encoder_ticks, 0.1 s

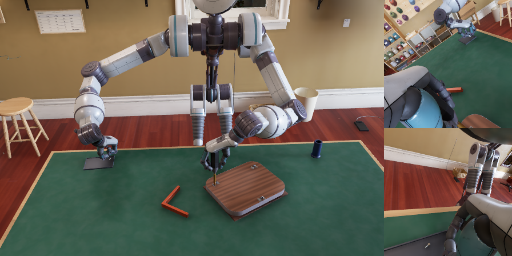R joints 39 70 -31 92 92 -105 -126, 449 -577 785, -6 -14 -99, -78 62 -4, 0, tips 25 48 132, 28 69 135, 9 56 79. L joints 71 21 -44 91 74 -82 -41, 710 -42 917, 1 -4 -100, -2 100 -4, 23, tips 21 -38 153, 34 -81 154, 9 -81 154. Torso joints 476. Base. Camera 1793 -144 1795, -85 0 -53, 2 100 -3
2492,2846,1699,3090,3094,853,609,0,25,48,132,28,69,135,9,56,79,2852,2287,1549,3087,2888,1112,1585,23,21,-38,153,34,-81,154,9,-81,154,476,0,0,2048

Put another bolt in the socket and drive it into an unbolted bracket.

2485,2853,1708,3120,3079,889,727,0,25,51,131,28,65,133,9,56,79,2852,2287,1549,3088,2888,1112,1586,8,24,-64,144,32,-68,150,8,-70,150,476,0,0,2048
